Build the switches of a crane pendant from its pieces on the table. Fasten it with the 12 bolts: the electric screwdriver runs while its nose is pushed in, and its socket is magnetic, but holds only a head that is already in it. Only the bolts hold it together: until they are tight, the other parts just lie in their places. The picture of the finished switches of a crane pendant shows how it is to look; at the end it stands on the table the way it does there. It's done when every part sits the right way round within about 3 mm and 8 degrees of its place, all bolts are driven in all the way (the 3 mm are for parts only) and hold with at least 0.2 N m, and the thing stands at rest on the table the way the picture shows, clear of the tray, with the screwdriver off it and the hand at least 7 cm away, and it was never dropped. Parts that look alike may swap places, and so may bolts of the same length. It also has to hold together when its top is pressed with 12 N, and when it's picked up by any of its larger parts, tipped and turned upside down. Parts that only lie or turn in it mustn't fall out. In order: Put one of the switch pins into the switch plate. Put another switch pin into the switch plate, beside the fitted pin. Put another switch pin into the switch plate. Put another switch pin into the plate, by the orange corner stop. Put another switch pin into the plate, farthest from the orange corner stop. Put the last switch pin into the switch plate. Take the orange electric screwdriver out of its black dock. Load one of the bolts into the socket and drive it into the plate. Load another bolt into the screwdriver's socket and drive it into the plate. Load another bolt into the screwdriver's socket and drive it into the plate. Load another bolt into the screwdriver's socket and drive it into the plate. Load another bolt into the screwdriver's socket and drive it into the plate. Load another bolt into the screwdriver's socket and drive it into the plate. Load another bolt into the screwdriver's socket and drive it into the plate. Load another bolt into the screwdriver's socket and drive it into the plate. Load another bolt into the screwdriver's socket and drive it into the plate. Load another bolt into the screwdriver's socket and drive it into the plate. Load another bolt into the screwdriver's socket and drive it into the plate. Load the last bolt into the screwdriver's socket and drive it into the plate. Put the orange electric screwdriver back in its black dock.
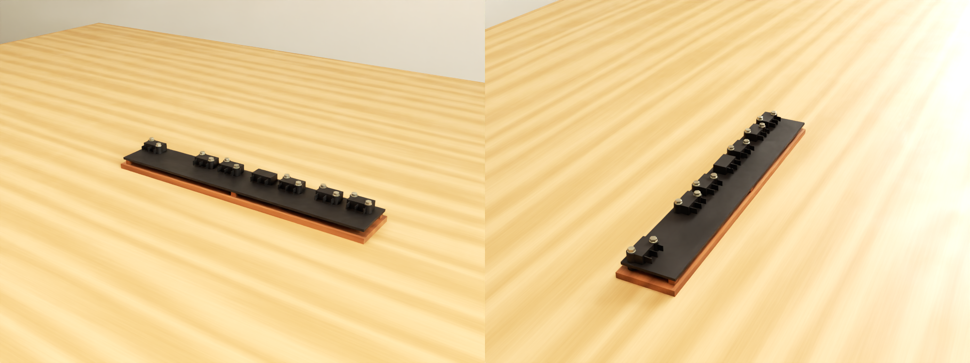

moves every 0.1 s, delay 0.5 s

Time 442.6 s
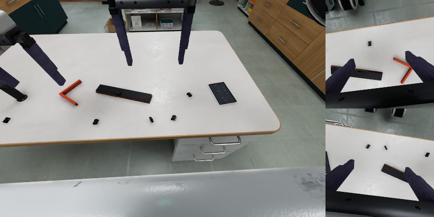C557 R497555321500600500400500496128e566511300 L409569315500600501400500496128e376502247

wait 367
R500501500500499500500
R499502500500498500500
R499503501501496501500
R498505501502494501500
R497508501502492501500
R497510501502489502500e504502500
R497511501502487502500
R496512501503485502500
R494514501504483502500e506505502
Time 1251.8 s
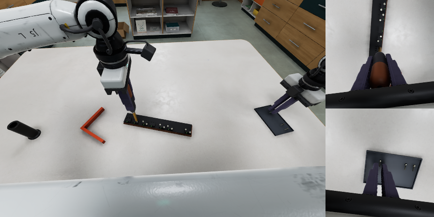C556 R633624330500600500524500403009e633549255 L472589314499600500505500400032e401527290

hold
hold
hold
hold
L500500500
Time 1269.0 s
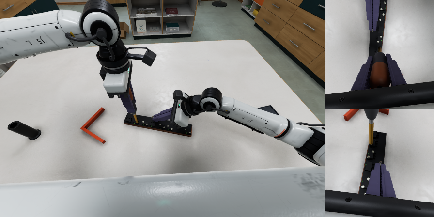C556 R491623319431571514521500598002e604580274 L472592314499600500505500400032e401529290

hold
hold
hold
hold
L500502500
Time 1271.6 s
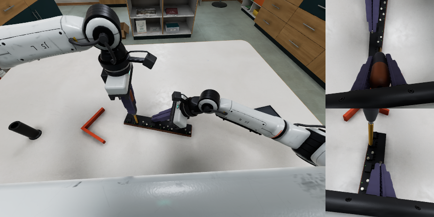C556 R490624319430570515521500598002e603580274 L472594314499600500505500400032e401532291

hold
hold
hold
L500505500
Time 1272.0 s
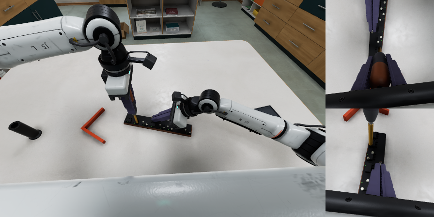C556 R490624319430570515521499598002e603580274 L472594314499600500505500400032e401532291

hold
hold
L500505501
hold
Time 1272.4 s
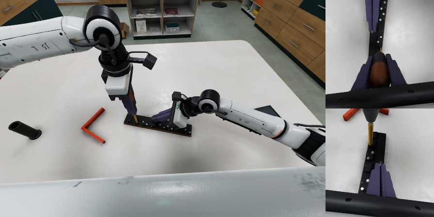C556 R490624320430570515521499598002e603580274 L472594314499600500505500400032e401532291

L500505500
hold
hold
hold
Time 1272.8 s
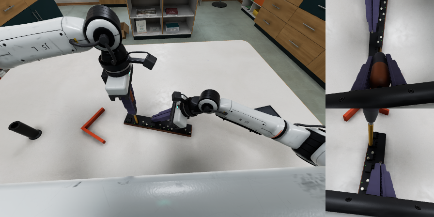C556 R490624319430570515521499598002e603580274 L472594314499600500505500400032e401532291

L500505500
hold
hold
L500505500
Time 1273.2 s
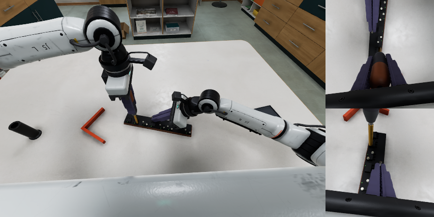C556 R490624319430570515521499598002e603580274 L472594314499600500505500400032e401532291

hold
hold
hold
L500505500
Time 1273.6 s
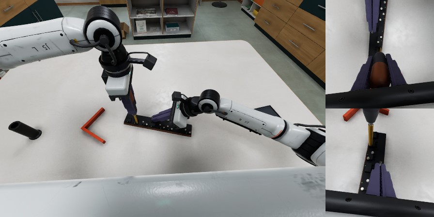C556 R490624319430570515521499598002e603580274 L472594314499600500505500400032e401532291

hold
hold
L500505500
hold
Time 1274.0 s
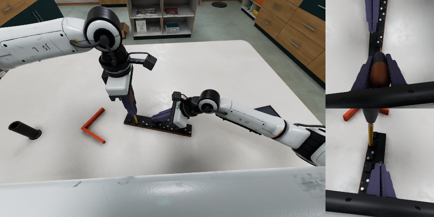C556 R490624319430570515521500598002e603580274 L472594314499600500505500400032e401532291

hold
L500505500
hold
hold
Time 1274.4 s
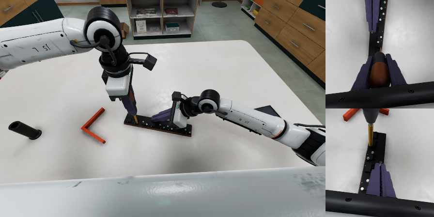C556 R490624319430570515521500598002e603580274 L472595314499600500505500400032e401532291

L500505500
hold
hold
L500505500
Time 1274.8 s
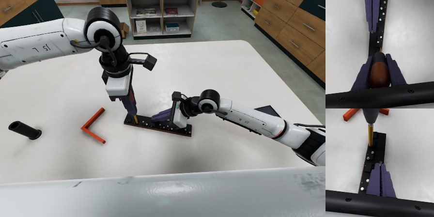C556 R490624319430570515521500598002e603580274 L472595314499600500505500400032e401532291

hold
hold
hold
L500505500
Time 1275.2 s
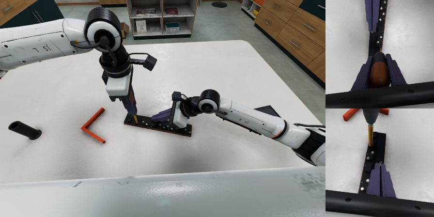C556 R490624319430570515521499598002e603580274 L472595314499600500505500400032e401532291

hold
hold
hold
hold
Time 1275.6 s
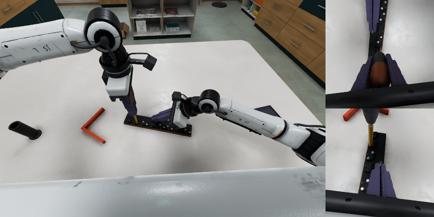C556 R490624320430570515521499598002e603580274 L472595314499600500506500400032e401533291

hold
hold
hold
hold
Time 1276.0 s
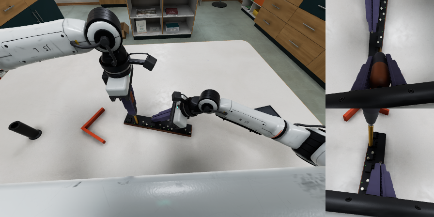C556 R490624320430570515521499598002e603580274 L472595314499600500505500400032e401533291

hold
hold
hold
hold
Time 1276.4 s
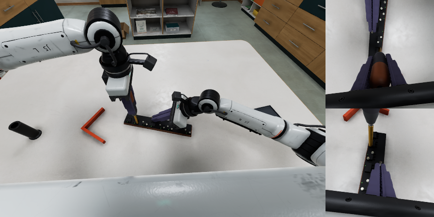C556 R490624320430570515521499598002e603580274 L472595314499600500505500400032e401533291

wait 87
L500504500
L500500500
L500495500
L499491499
L499487499
L500482500
R502505499 L501480501500499500500
R503501499 L500480502500493500500
R505495499 L498483502500484500500
